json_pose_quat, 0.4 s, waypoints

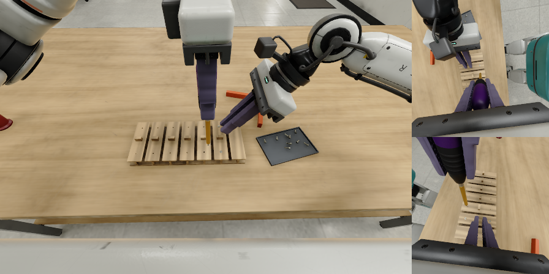R 417 -54 75, -1 55 -83, 100 1 -1, 11. L 367 -3 199, 0 -2 -100, -100 -2 0, 31. Base. Camera 142 0 415, 58 0 -82, 0 -100 0
{"right": {"position": [0.417, -0.054, 0.075], "rotation": [0.208, -0.676, -0.678, -0.201], "gripper": 0.011}, "left": {"position": [0.367, -0.003, 0.199], "rotation": [0.007, 0.716, -0.698, 0.010], "gripper": 0.031}, "base": [0.000, 0.000, 0.000]}

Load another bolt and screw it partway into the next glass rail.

{"right": {"position": [0.419, -0.039, 0.060], "rotation": [0.208, -0.676, -0.677, -0.204]}, "left": {"position": [0.365, 0.005, 0.177], "rotation": [-0.003, 0.708, -0.706, 0.000], "gripper": 0.000}, "base": [-0.001, 0.000, -0.001]}
